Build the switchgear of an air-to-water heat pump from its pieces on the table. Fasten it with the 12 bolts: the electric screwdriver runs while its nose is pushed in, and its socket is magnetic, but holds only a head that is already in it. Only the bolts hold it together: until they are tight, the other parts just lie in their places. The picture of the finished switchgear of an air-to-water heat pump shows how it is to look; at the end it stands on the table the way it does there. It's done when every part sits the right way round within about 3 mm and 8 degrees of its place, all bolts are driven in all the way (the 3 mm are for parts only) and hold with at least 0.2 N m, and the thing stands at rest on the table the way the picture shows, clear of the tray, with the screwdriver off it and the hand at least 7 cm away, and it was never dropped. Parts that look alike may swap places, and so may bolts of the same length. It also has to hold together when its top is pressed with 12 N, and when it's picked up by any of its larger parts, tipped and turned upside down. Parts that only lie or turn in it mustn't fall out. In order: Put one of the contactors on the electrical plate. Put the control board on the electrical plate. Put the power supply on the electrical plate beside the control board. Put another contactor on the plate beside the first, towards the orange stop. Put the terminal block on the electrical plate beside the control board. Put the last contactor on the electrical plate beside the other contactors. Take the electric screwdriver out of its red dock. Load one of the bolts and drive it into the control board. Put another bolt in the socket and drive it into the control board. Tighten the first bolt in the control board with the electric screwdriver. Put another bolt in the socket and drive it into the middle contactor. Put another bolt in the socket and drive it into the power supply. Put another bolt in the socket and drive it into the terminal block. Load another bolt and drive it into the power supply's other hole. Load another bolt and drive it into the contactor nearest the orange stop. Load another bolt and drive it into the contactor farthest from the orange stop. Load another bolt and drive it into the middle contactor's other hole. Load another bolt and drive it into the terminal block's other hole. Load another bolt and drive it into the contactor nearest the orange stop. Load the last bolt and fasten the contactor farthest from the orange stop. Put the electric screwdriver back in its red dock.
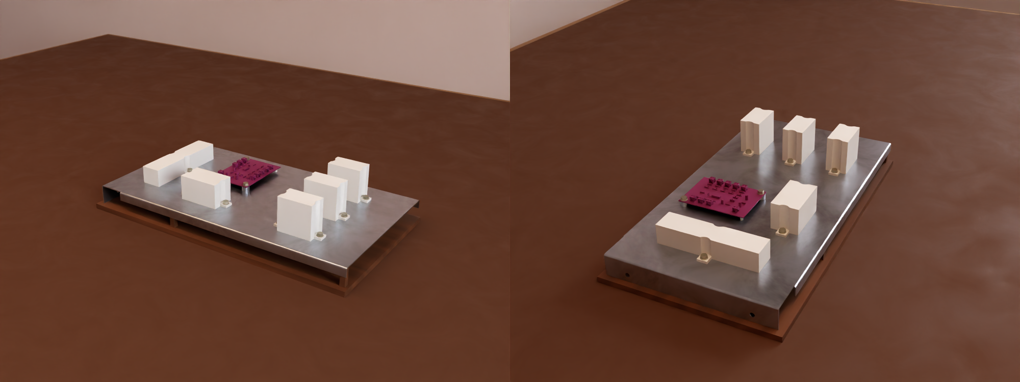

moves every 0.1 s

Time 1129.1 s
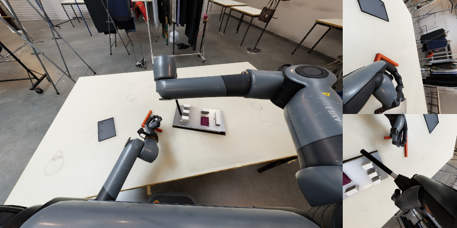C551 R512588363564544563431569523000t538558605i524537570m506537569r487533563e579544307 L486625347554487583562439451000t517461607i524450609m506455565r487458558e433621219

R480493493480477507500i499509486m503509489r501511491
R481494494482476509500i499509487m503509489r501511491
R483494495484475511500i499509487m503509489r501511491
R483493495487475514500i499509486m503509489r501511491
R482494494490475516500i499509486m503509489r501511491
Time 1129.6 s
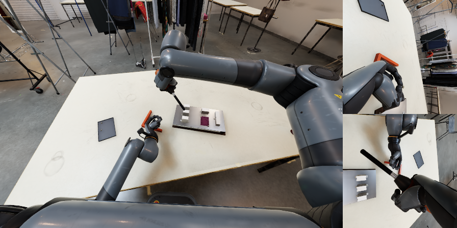C551 R501584361523571566423555468000t538558605i524537570m506537569r487533563e583545306 L486625347554487583562439451000t517461607i524450609m506455565r487458558e433621219

R482494495492475517500i499509486m503509489r501511491
R483494495495476519500i499509486m503509489r501511491 Li500503499
R483495495498477521500i499509486m503509489r501511491
R484497495501479523500i499509486m503509489r501511491
R484499495504481525500i499509486m503509489r501511491e510528491 Li500503498
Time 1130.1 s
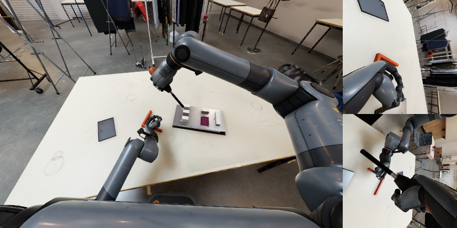C551 R491582359467573560431525432000t538558605i524537570m506537569r487533563e588555303 L486625347554487583562439451000t517461607i524450609m506455565r487458558e433621219

R483500494507483526500i499509486m503509488r501511491
R482499493509486526500i499509486m503509488r501511491
R483500493510487526500i499509486m503509489r501511491
R483499494511488527500i499509486m503509489r501511491
R483501494511489527500i499509486m503509489r501511491
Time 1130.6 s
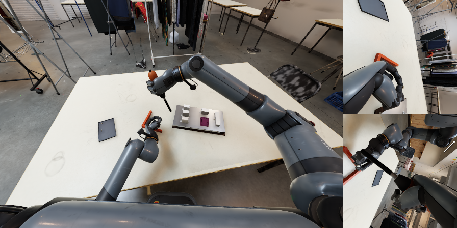C551 R479584357424535554444507417000t538558605i524537570m506536569r487533563e589577296 L486626347554487583562439451000t517461607i524450609m506455565r487458558e433621219

R483503495510490525500i499509486m503509489r501511491
R486506496509492520500i499509486m503509489r501511491
R489509497506494514500i499509487m503509489r501511491e485523493
R495511497503497507500i499509487m503509489r501511491
R499510498501499501500i499509486m503509489r501511491
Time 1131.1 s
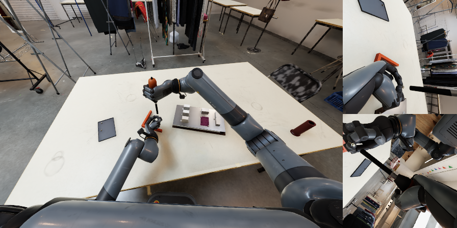C551 R472587355411501546454502411000t538558605i524537570m506536569r487533563e581593291 L486625347554487583562439451000t517461607i524450609m506455565r487458558e433621219

Ri499509486m503509489r501511491
R500501499i499509486m503509489r501511491
R500500499499500498500i499509486m503509489r501511491
Ri499509486m503509489r501511491
Ri499509486m503509489r501511491
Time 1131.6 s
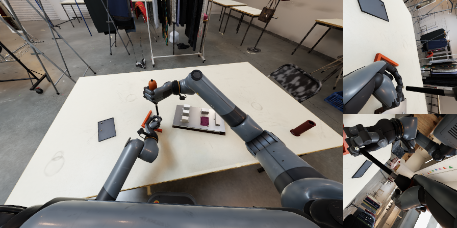C551 R472589355411502546454502411000t538558605i524537569m506536569r487533563e581593291 L486625347554487583562439451000t517461607i524450609m506455565r487458558e433621219

R500499500i499509487m503509489r501511491
Ri499509487m503509489r501511491
Ri499509486m503509489r501511491
Ri499509486m503509489r501511491
Ri499509486m503509489r501511491
Ri499509486m503509489r501511491
Ri499509486m503509489r501511491
Ri499509486m503509489r501511491
Ri499509486m503509489r501511491
Ri499509486m503509489r501511491
Ri499509486m503509489r501511491
Ri499509487m503509489r501511491
Ri499509487m503509489r501511491
Ri499509486m503509489r501511491
Ri499509486m503509489r501511491
Ri499509486m503509489r501511491
Ri499509486m503509489r501511491
Ri499509486m503509489r501511491
Ri499509486m503509489r501511491
Ri499509486m503509489r501511491
Ri499509486m503509489r501511491
Ri499509486m503509489r501511491
Ri499509487m503509489r501511491
Ri499509487m503509489r501511491
Ri499509486m503509489r501511491
Ri499509486m503509489r501511491
Ri499509486m503509489r501511491 L500499499501500499500
Ri499509486m503509489r501511491 L501498499503500497500
Ri499509486m503509489r501511491 L502497499505500496500e500499498
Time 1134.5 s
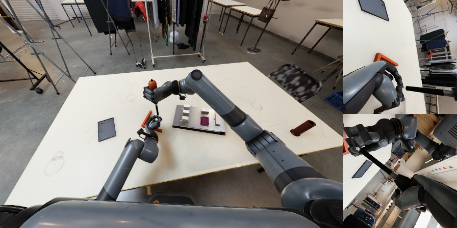C551 R472589355411502546454502411000t538558605i524537569m506536569r487533563e581593291 L486624347553484583561439449000t517461607i524450609m506455565r487458558e434621218

Ri499509486m503509489r501511491 L503497499505500496500
Ri499509486m503509489r501511491 L503497500504500496500e500500500
Ri499509486m503509489r501511491 L502497500
Ri499509486m503509489r501511491 L500497499e493500504
Ri499509487m503509489r501511491 L498498499501500500500e489499504
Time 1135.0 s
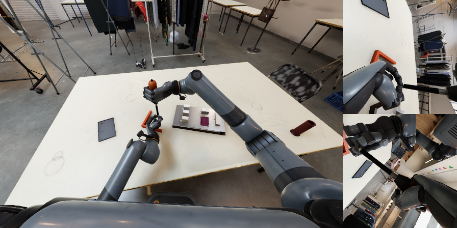C551 R472589355411502546454502411000t538558605i524537569m506536569r487533563e581593291 L487623347552477582558439446000t517461607i524450609m506455565r487458558e433621219

Ri499509487m503509489r501511491 L497498499
Ri499509486m503509489r501511490 L498498501
Ri499509486m503509489r501511490 L499499502
Ri499509486m503509489r501511491 L501499503
Ri499509486m503509489r501511491
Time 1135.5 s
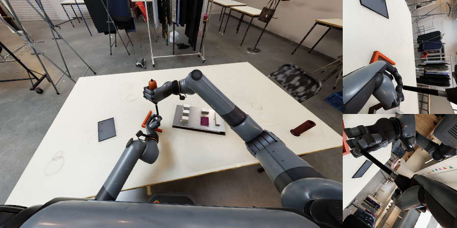C551 R472589355411502546454503411000t538558605i524537569m506536569r487533563e581593291 L486622348552476582558440445000t517460607i524450609m506455565r487458558e431621220

Ri499509487m503509489r501511491 L502499500
Ri499509487m503509489r501511491 L503499499t501496499i500504498
Ri499509487m503509489r501511491 L503500498
Ri499509487m503509489r501511491 L501500498500502500500
Ri499509487m503509489r501511491 L498500499500506500500i500504497
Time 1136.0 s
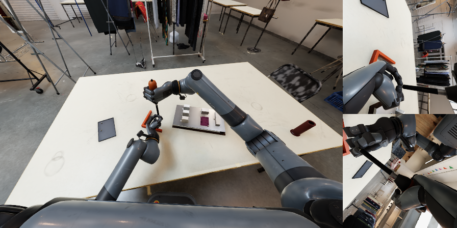C551 R472589355411502546454503411000t538558605i524537570m506536569r487533563e581593291 L487622347553476581558440445000t517460608i524450609m506455565r487458558e430621220

R499499498500496500500i499509487m503509489r501511491 L497500501499510500500
R496500495500487500500i499509486m503509489r501511491 L497500501499513501500
R495499492499479500500i499509486m503509489r501511491 L498500501499516502500e444479532
R497499491499478499500i499509487m503509489r501511491 L499499501498518502500e432464547
R498499491499479499500i499509487m503509489r501511491 L499499501498519502500e430447560
